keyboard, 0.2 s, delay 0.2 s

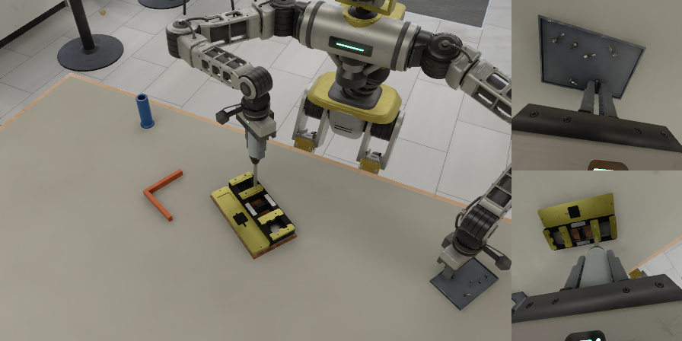R 0 839 850, 0 100 0, -55 0 83, 38. L 488 1021 596, 1 100 0, -81 1 -59, 9. Base. Camera 1799, 0 74 68, 100 0 0

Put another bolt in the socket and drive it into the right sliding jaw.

R> x10 L> f1
